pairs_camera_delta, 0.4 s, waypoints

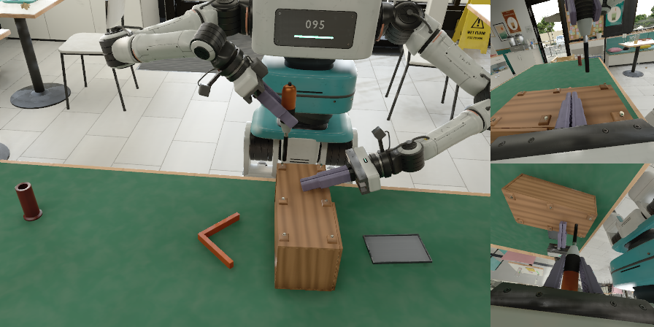R 104 -109 1032, 70 56 45, -7 -57 82, 33. L 150 52 1087, -96 26 10, -7 -56 82, 2. Base. Camera 813, 1 -82 -57

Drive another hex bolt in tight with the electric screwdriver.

R: position x=+1 y=-9 z=+47 rotation rx=+0.4 ry=-0.1 rz=-0.4 grip=-10 | L: position x=+2 y=+9 z=+6 rotation rx=+0.4 ry=+0.8 rz=-1.3 grip=+4 | base forward=+0 left=+0 turn_left=+0.0
